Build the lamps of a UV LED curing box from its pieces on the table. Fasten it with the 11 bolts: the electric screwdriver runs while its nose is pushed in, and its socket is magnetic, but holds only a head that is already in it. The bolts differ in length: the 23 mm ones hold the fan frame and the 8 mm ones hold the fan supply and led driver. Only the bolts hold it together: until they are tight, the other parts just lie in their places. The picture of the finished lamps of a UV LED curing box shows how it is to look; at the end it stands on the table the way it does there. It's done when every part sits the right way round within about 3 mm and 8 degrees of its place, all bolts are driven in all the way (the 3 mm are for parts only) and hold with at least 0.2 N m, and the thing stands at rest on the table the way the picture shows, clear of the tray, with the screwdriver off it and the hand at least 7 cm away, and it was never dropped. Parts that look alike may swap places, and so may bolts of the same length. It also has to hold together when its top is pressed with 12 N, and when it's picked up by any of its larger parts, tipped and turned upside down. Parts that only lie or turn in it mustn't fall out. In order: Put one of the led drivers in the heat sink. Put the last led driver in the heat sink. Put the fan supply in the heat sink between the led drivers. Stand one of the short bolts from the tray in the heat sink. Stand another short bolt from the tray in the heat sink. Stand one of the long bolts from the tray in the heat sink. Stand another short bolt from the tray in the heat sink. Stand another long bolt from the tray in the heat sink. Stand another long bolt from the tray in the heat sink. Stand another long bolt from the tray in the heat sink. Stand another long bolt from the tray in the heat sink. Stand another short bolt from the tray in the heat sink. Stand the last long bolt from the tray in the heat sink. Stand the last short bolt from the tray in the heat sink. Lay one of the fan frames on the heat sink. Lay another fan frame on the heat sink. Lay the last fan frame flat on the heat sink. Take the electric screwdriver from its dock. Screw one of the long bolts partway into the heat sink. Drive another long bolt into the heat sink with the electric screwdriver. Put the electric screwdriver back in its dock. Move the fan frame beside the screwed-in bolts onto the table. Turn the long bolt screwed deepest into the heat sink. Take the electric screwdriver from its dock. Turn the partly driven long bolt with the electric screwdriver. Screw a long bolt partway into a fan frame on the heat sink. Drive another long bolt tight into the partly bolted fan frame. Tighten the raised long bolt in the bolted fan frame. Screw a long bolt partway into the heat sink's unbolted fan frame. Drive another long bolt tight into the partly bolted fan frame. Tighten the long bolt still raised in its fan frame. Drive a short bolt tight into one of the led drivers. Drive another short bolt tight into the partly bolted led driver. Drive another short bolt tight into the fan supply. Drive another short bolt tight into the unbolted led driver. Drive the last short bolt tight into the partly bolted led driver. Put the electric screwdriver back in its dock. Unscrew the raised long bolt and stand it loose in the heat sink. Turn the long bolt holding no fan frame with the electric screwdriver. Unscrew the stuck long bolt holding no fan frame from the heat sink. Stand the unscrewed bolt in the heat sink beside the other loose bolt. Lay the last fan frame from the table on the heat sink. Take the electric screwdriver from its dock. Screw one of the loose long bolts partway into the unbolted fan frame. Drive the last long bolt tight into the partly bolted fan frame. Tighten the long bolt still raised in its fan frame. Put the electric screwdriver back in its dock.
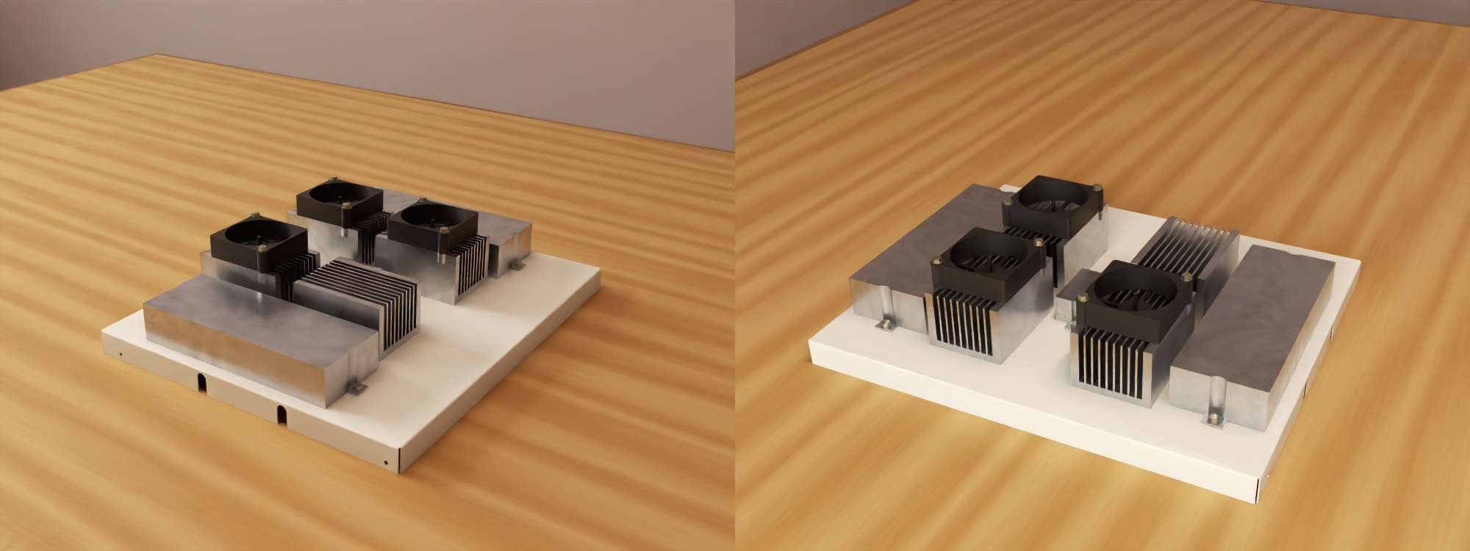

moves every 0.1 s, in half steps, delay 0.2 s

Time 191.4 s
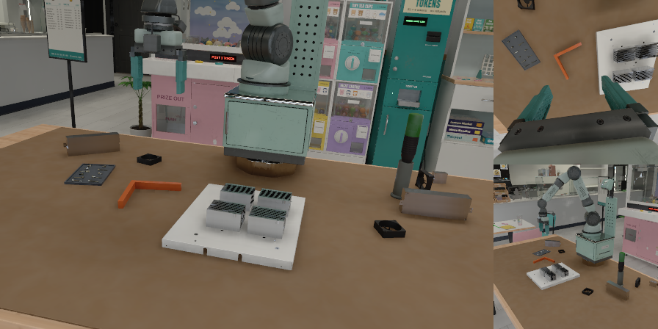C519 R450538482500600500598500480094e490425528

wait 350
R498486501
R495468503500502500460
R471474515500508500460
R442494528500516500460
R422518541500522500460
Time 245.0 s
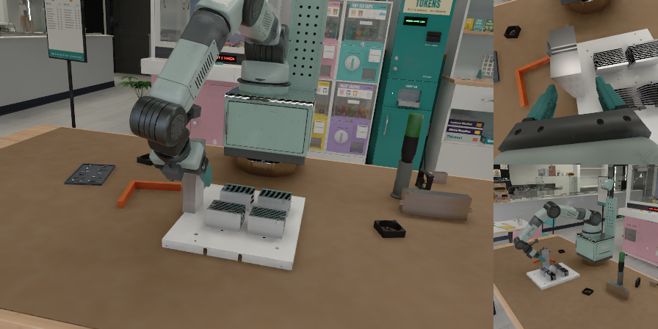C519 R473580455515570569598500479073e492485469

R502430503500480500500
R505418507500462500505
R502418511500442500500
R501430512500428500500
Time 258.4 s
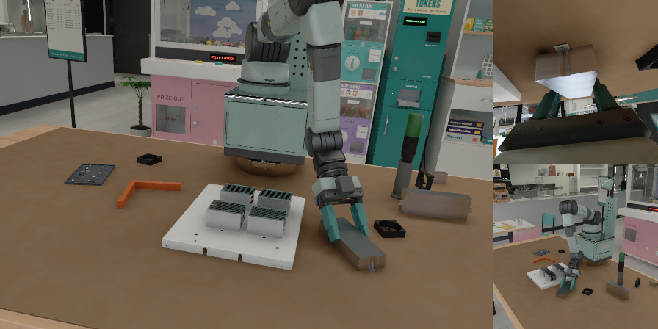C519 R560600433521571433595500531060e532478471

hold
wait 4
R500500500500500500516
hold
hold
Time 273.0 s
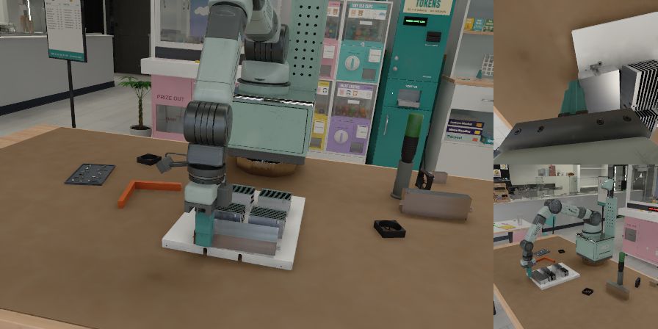C519 R485597416500600500521500598000e494479471

hold
R499500503
R501500504
R502500506
R502502506
R503502508
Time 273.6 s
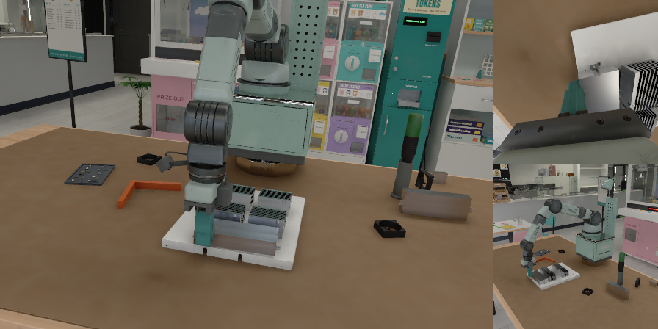C519 R485597416500600500521500598000e494478471

R501500509
R501500509
R500500507
R502500506
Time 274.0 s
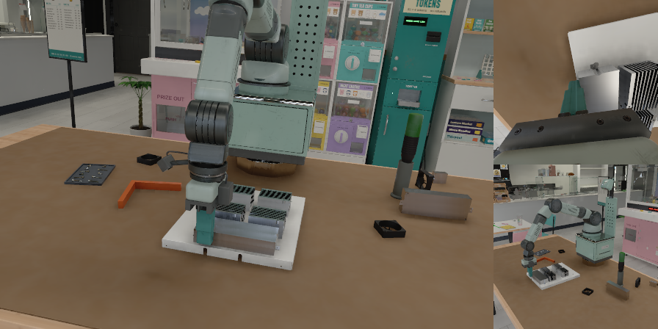C519 R485597418500600500521500598000e494477471

R502500506
hold
hold
hold
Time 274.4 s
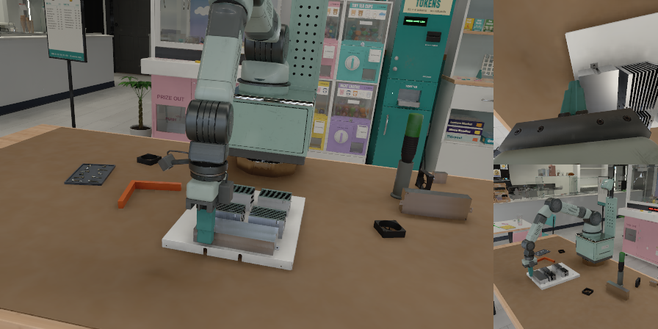C519 R485597418500600499521501598000e494477472

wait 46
R500500500
R498498494
R498488489
R499470491
R513456501
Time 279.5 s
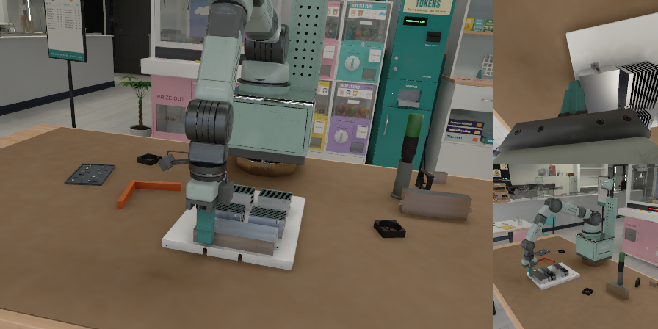C519 R485596417500600500521500598000e494477471

R538450513
R563452522499498498540
R584458530500498500540
R594468535502498499540
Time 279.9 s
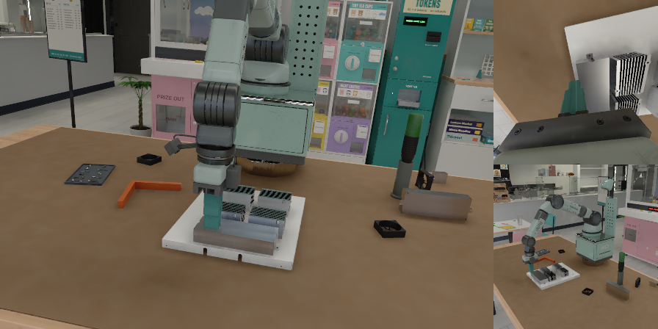C519 R492587420500600500520500598000e498468475

R604476538502498499540
R598482540500500500527
R596482541500500500500
R595484544500498500500e566470523
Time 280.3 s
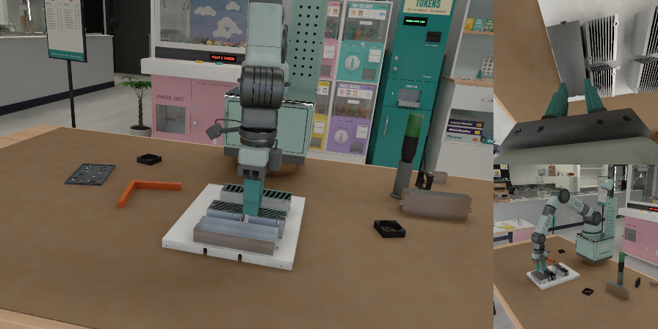C519 R512581427500600500520500598045e510459478

R595486544
R599488546
R603488551502498499500
R597490550
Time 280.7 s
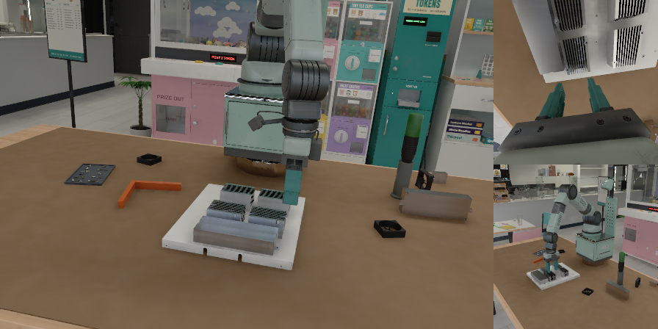C519 R533578437500600499519501598045e524453483

R597492550
R600494548499498496500
R602498549499498491500
R604500550498498487500
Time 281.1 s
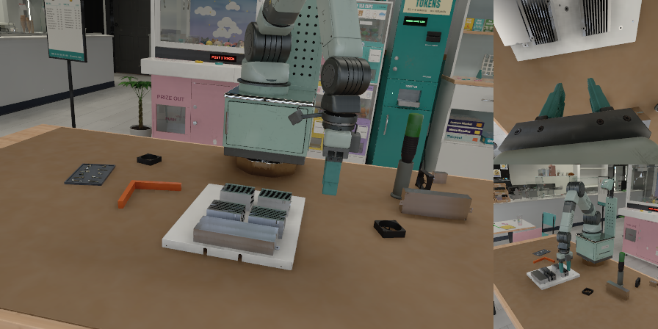C519 R553577447501600500518500598045e535450489

R604498550498498482500
R603498548497498478500
R606498549495498472500
R604502550496498469500
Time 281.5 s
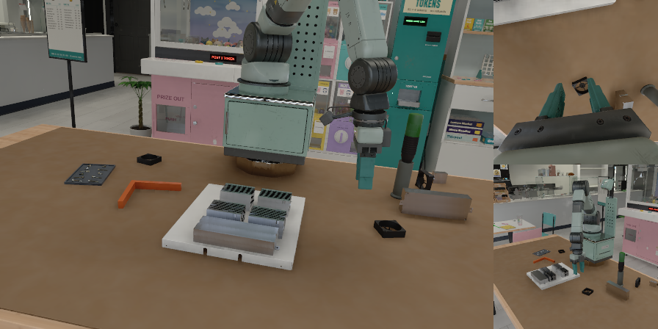C519 R574576457513599498516500599045e541448492

R606502549495498465500
R607504550494498463500
R606504549495498460500
R605506552495498460500
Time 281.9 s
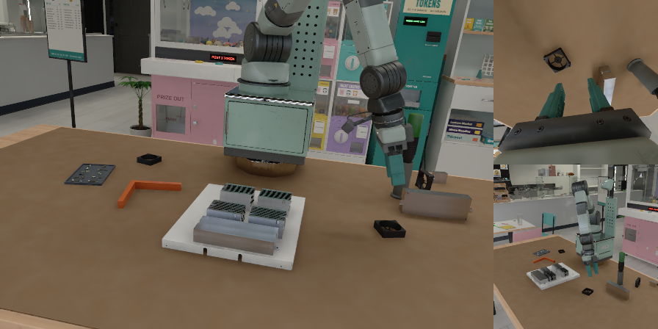C519 R596577467535593494515500599045e540451489

R604506550495498457500
R598508547493498458500e479588437
R581516541496498462500
R557524531497500471500
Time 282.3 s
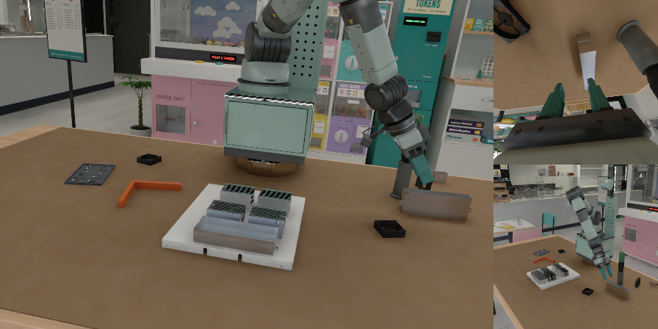C519 R617578478560580492514500599045e536464478

R530534516
R508532504498500494500
R500520500
hold
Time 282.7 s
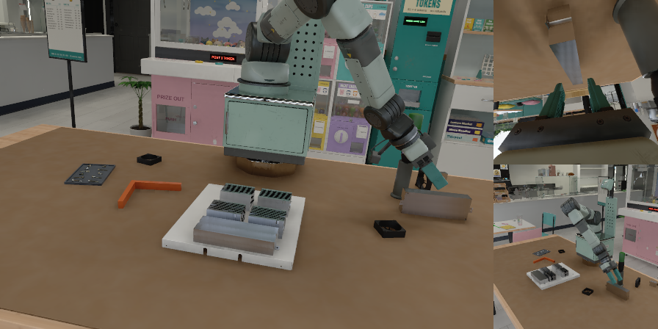C519 R625584482570571491513500599045e536479471

hold
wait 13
R500506500
R500518500
R498530501
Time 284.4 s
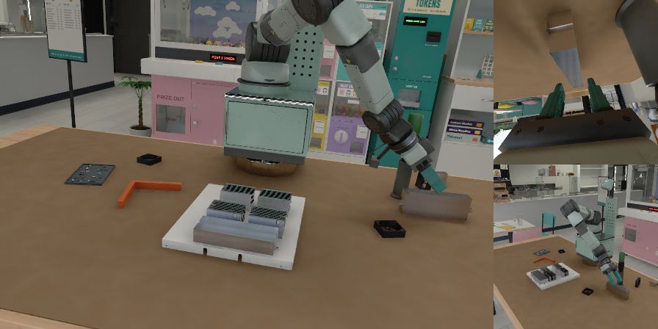C519 R625585482570571491513500599045e536480471

R498534501
R500528500
R500516500
hold
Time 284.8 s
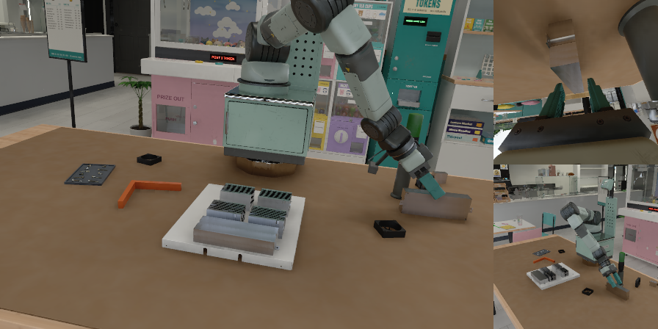C519 R625591482570571491513500599045e537486469

hold
R500500500500500500460
R500500500500500500460
R500500500500500500460
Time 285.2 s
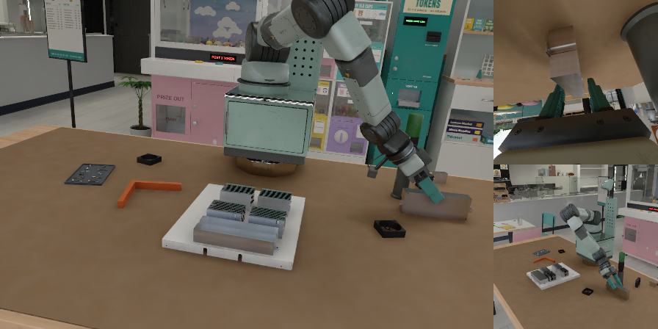C519 R625592482570571491513500599045e537486469

hold
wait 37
R497494499
R493478497499502503500
R477462487501506509500
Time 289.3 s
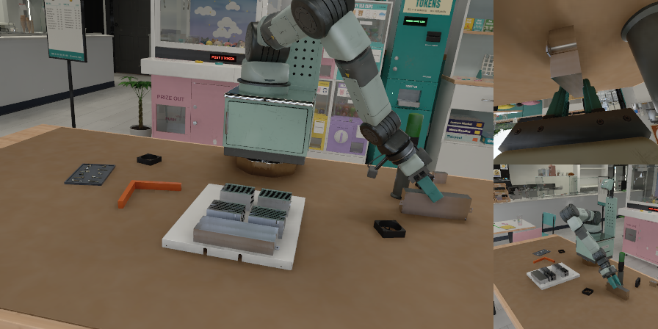C519 R625592482570571491513500599029e536486469

R448452473502514518500
R416452463506520527500
R399456458507524532500
R390460456508528533500
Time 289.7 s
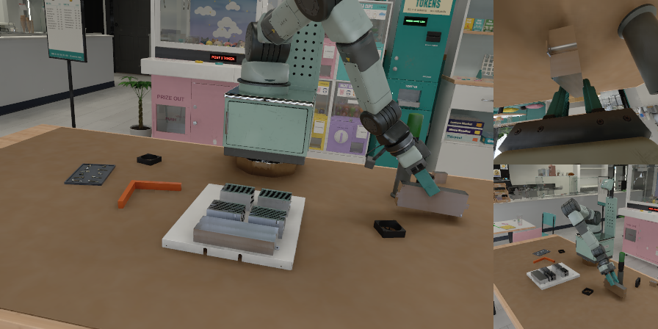C519 R617586479562577488520500598029e537469476

R387466456510530532500
R388466460511530531500
R388464463513532530500
R388462467515534529500
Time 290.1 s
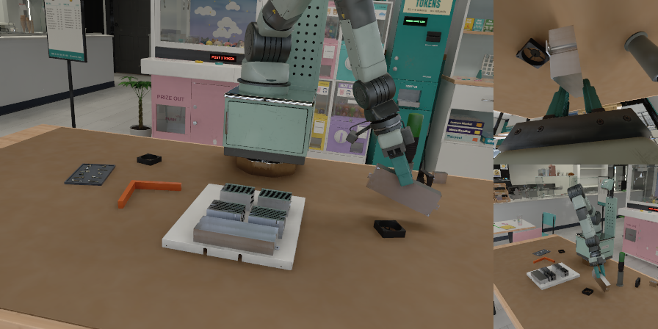C519 R595579470539591484538500592029e538450490

R389464469515534526500
R387466473516534523500
R385466474516536520500
R387466476515538519500
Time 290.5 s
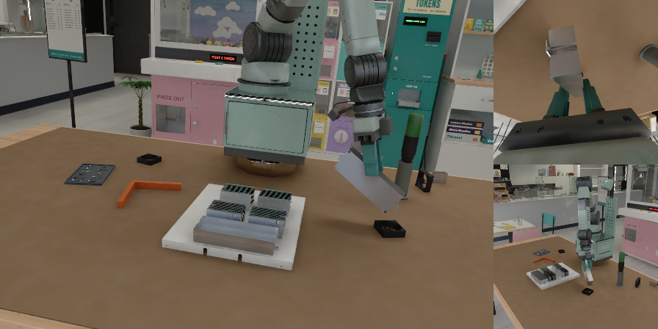C519 R572572464517598488559499581029e543441502

R385466477516538516500e499490513
R383464478516538516500
R386464481516538513500
R382466484519540514500
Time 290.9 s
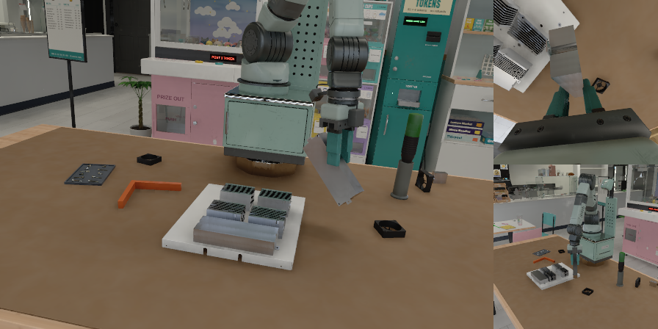C519 R549566460504600498578499563029e542438505

R383472485521540513500
R383476488525540512500
R383480488527540511500
R384484487531540510500
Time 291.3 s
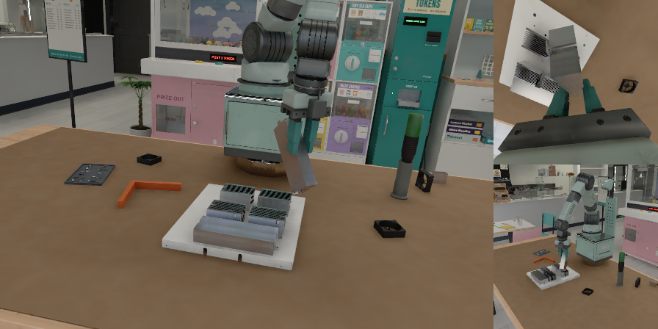C519 R526560457496599512592499539029e537440500

R383490488536538510500
R383496492541538506500e455574420
R388504496541536503500
R393514500542534501500
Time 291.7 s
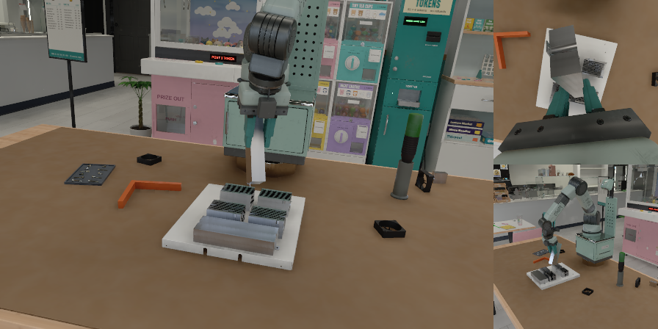C519 R502558454496593536599499512029e529451486

R400528503540532499500
R411542505539528497500
R435556504529520497500
R461558503519512496500
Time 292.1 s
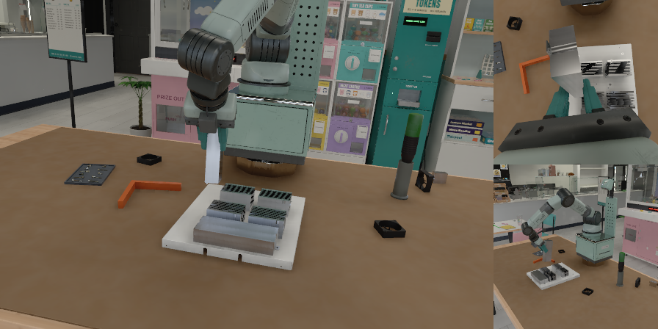C519 R480562454508579561599499487029e513472471

R482552502
R497536502504502499500
R503518501
R503506501
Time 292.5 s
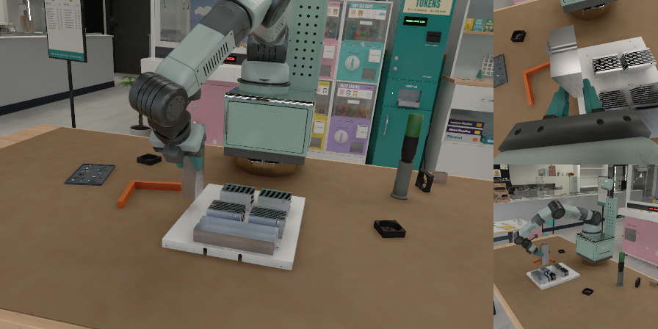C519 R473574455515571568598499479029e505485467

R502502499
R500502500
R498502501
R498502501
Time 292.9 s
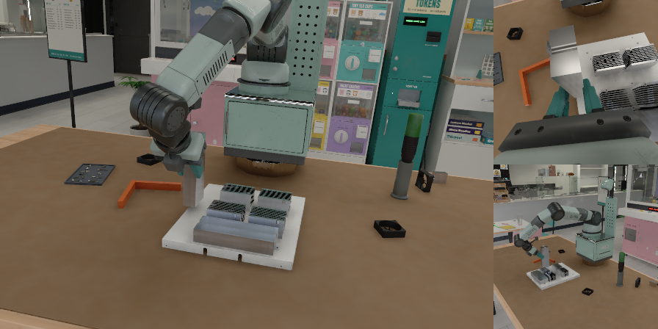C519 R473576455515571569598500479029e505486466

hold
hold
R500496500504500499500
hold
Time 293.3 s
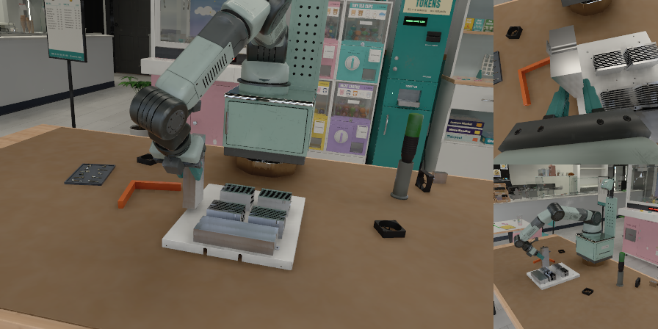C519 R473577455515571569598500479029e505487466

R500496500
hold
hold
hold
hold
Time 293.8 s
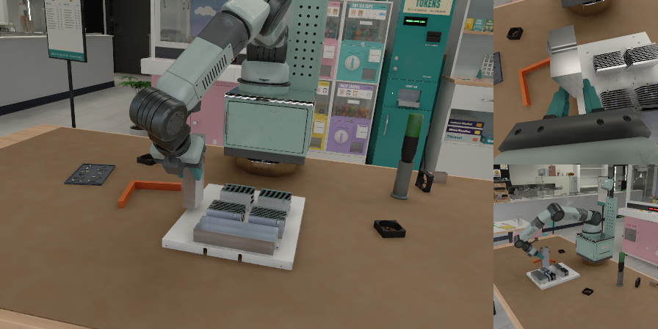C519 R473577455515571569598500479029e505487466

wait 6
R500500500
R500504500
R500506500
R500506500
R503506501
R503506501
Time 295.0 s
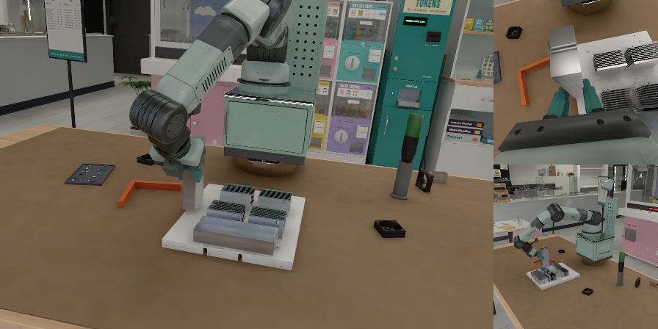C519 R473579455515571569598500479029e505489466

R500506500e505510497
R498504501
R500496500
hold
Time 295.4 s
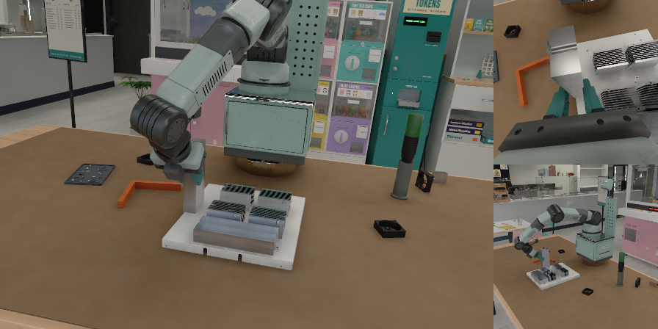C519 R473580455515570570598499479029e505490466

hold
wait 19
R500496500502500499540
R500500500500500500540
R500500500500500500540
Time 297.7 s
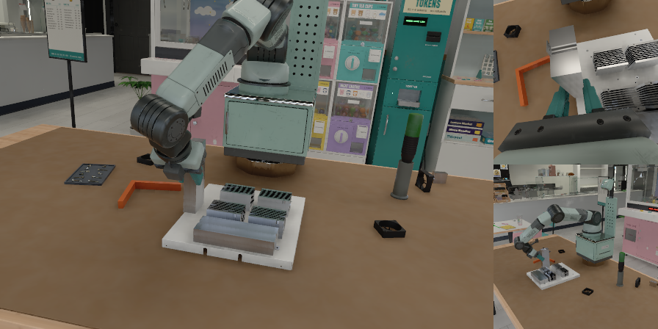C519 R473580455515571569598500479029e506490466

R500500500500500500540
hold
hold
hold
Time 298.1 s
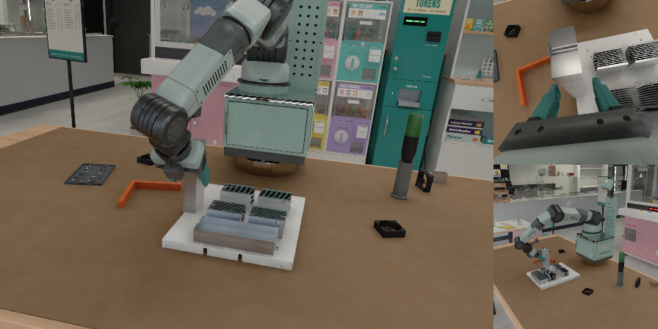C519 R473580455515571569598500479073e506489466

R500490500
R499470503
R501444504500490500500
R500422507500476500506
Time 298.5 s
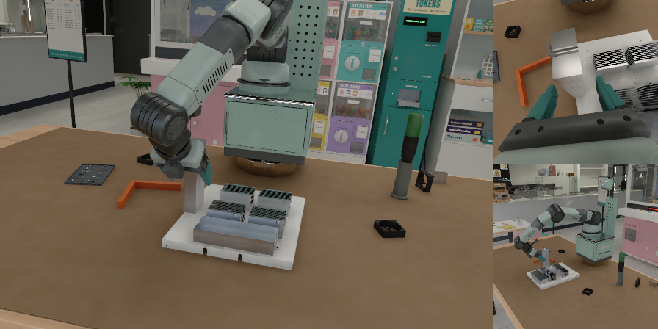C519 R473578456515571569598500479073e506488466

R501416509500456500500
R501420512501438502500
R502434513501424502497
R502448511500418500500
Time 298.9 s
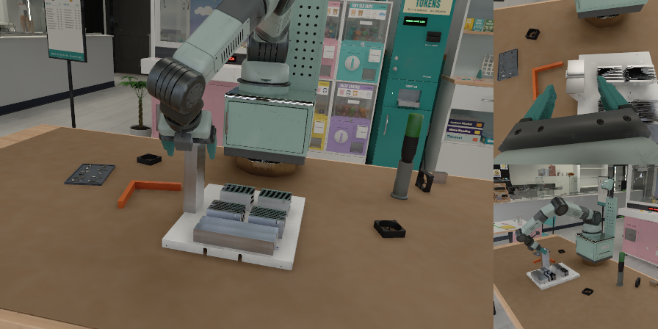C519 R474562458495571570600500507079e515473471

R504460509502418499500
R505468507501420502500
R505472507501420502500
R505476507500420500500e558440564
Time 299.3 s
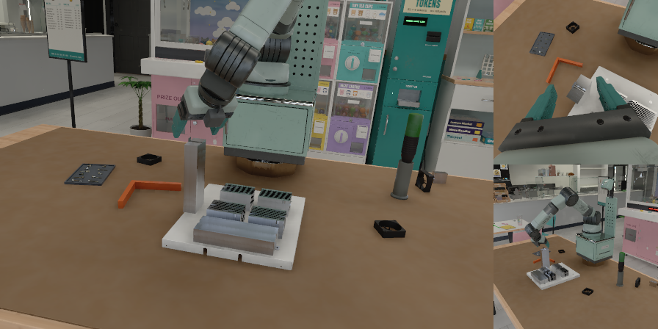C519 R474553460458571556580500560076e530458481

R506484505500420500500
R509490503500420500500
R511506502500440500500
R508524502500468500500
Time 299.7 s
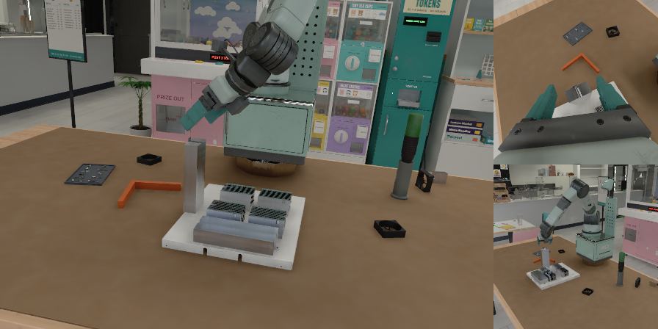C519 R475549461434571524534500594076e540446494

R503526501
R500514500
hold
hold
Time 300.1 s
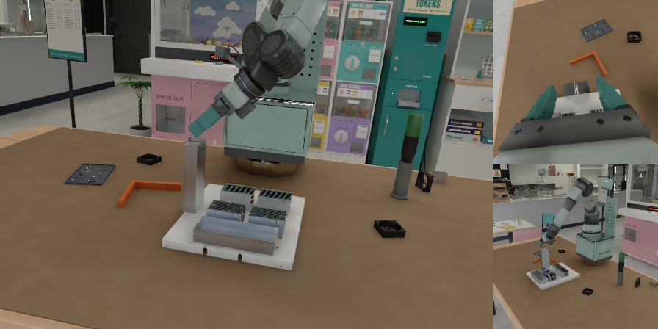C519 R476553461431571515521500598076e544447495

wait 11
R500502500
R501516497
R501530497
R501542497
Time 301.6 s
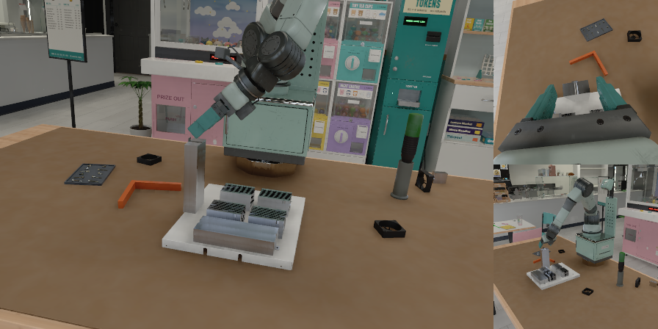C519 R476554461431571515521500598076e544448494

R499546498
R500548500
R500548500
R502546499
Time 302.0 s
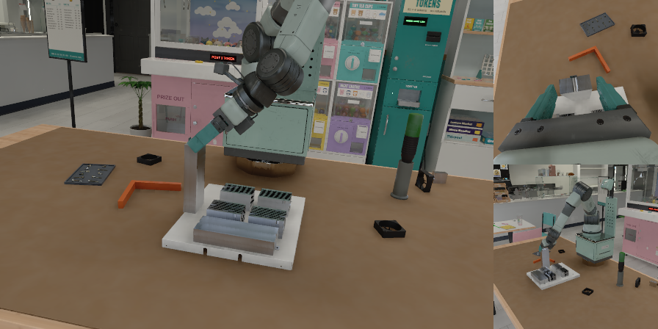C519 R476563460431571515521500598076e546455488

R502546499
R501548497
R499548498
R499544498
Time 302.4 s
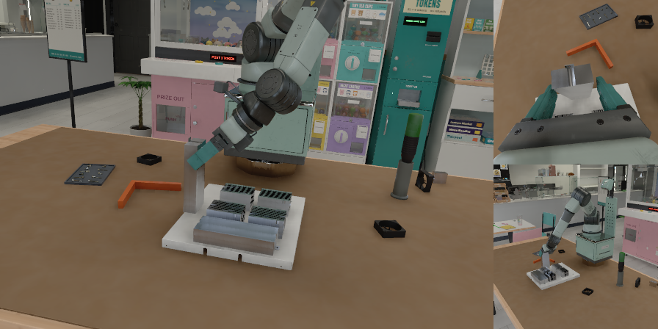C519 R476573460431571515521500598076e547463483

R500536500
R500522500
hold
hold
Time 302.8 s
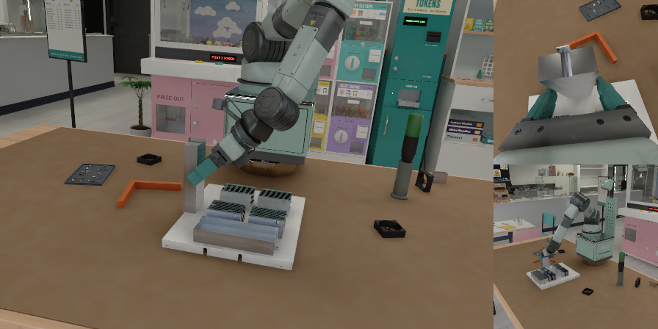C519 R476580460431571515521500598076e548469480

R500500500498500501460
R500500500498500501460
R500500500500500500460
R500498500500500500460
